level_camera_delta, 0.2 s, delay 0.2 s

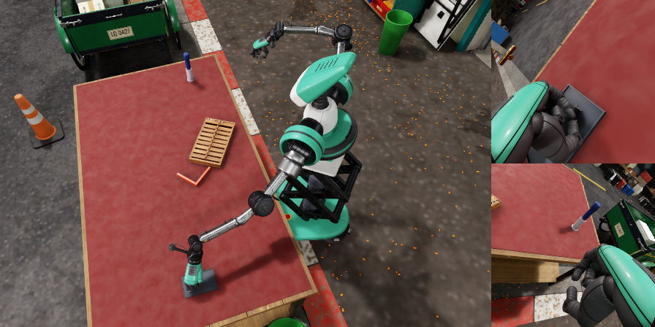R 54 1316 1635, 0 100 0, -98 0 21, 2, tips 18 34 106, 18 59 108, 6 43 74, -10 40 66, -21 39 59. L -267 1581 436, -1 100 -3, 13 3 99, 0, tips 17 -38 106, 20 -52 107, 6 -43 71, -10 -41 63, -21 -40 57. Base. Camera 1579, -1 83 56, 100 2 0

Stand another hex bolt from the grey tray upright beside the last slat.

R500500500500500500499t500501500m500500500r500500500l500500500 L500498500500500500500t500499501i500501500m500500500r500500500l500500500
